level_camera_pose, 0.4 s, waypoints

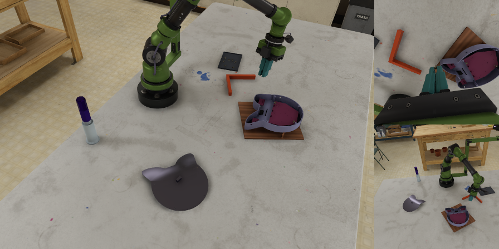R 312 686 991, -13 98 -13, 68 -1 -73, 6. Camera 811, 1 70 71, 100 -1 0
R578671498487598487568499427006

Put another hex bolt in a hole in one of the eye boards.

R578674481486598487567499425003
